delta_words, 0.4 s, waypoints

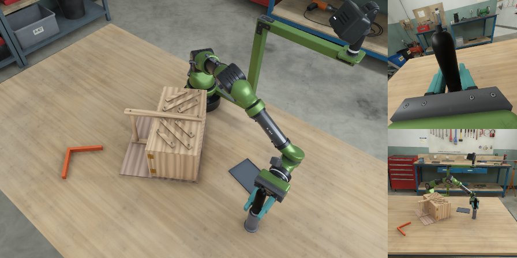R 172 848 417, -63 18 -76, -77 1 64, 34. Camera 1745, 0 76 65, 100 0 0

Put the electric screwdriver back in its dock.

R down 2 tipaway 0 open 20
